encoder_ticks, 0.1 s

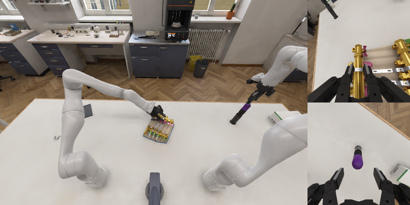R joints -58 36 -40 72 23 79 49, 479 -639 263, 0 0 -100, 50 -86 0, 71. L joints -17 70 -64 106 31 18 81, 455 -49 85, -8 -75 -66, -85 40 -35, 26. Camera -81 2 826, 68 2 -73, 3 -100 0
1389,2463,1590,2867,2310,2953,2610,71,1853,2842,1320,3249,2405,2250,2969,26

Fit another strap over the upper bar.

1389,2463,1590,2867,2310,2953,2610,71,1853,2842,1320,3249,2405,2250,2969,41
